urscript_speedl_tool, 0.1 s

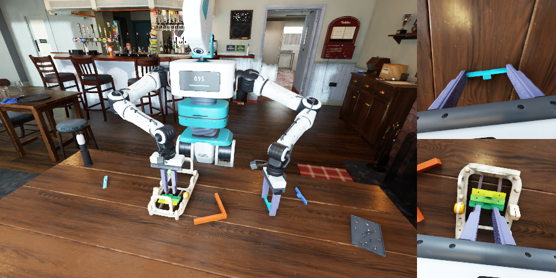R -159 573 664, 0 100 -1, -98 0 21, 27. L 262 627 640, 0 100 0, -6 0 100, 91. Base. Camera 644, 0 45 89, 100 -1 0

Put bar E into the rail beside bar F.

speedl(in_tool([0.000, 0.000, 0.000, 0.00, 0.00, 0.00]), a=5) # right
rq_move(202) # right
speedl(in_tool([0.015, 0.006, -0.107, 0.00, 0.04, 0.05]), a=5) # left
rq_move(94) # left
set_base([0.000, 0.000, 0.00])
